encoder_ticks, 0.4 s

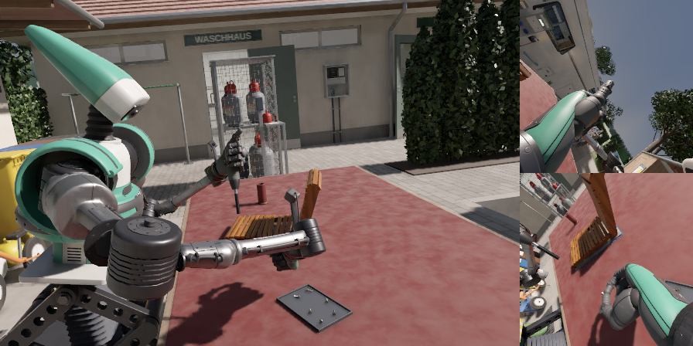R joints 83 57 -87 91 139 -68 6, 437 -118 86, -77 51 -37, 63 65 -42, 0, tips 18 40 106, 19 53 108, 6 45 62, -10 43 56, -22 42 51. L joints 7 31 -4 134 133 -37 20, 383 64 333, -32 -84 43, -94 26 -20, 0, tips 67 -95 79, 22 -48 81, 5 -45 80, -11 -39 76, -29 -45 76. Torso joints 176. Base. Camera 361 -936 481, 11 97 -22, 99 -14 -9
2995,2701,1054,3082,3627,1276,2116,0,18,40,106,19,53,108,6,45,62,-10,43,56,-22,42,51,2126,2404,2003,3570,3562,1631,2278,0,67,-95,79,22,-48,81,5,-45,80,-11,-39,76,-29,-45,76,176,0,0,2048

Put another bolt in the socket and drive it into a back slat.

2932,2602,1069,3037,3740,1189,2136,0,21,57,94,23,37,96,6,45,63,-10,43,56,-22,42,51,2147,2316,1868,3574,3507,1690,2229,0,65,-96,79,22,-47,78,5,-44,77,-11,-39,73,-29,-44,75,177,0,0,2048
